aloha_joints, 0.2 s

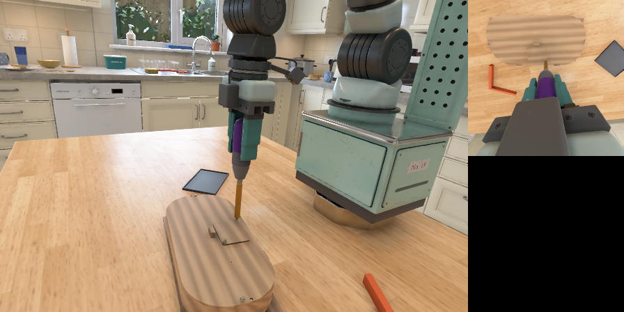R joints -2 22 4 131 -4 26 8, 351 6 207, 0 0 -100, 1 -100 0, 34. Camera 606 414 370, -47 -81 -35, -87 48 7
[-0.039, 0.393, 0.073, 2.289, -0.065, 0.456, 0.147, 0.37]

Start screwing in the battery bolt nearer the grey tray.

[-0.039, 0.395, 0.073, 2.290, -0.065, 0.453, 0.147, 0.00]
